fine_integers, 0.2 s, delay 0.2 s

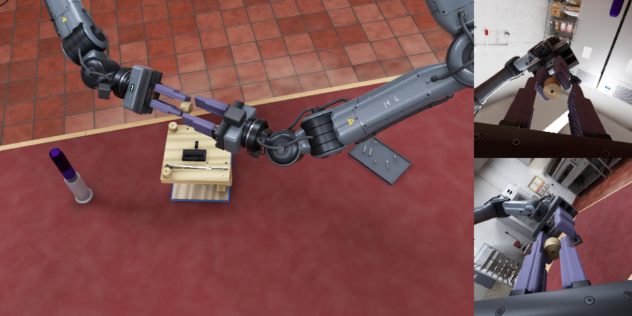R 398 -4 347, 0 100 0, 72 0 -69, 22. L 398 30 345, 0 -100 1, 100 0 0, 42. Base. Camera 874 406 1078, -47 -28 -84, -46 89 -4
39828,-401,34717,-14754,-6303,-6339,2158,39840,2985,34549,12054,12035,-12093,4168,0,0,0

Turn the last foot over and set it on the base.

39802,-387,34717,-14748,-6296,-6336,5,39862,2318,34555,12063,12049,-12070,4220,1,5,0
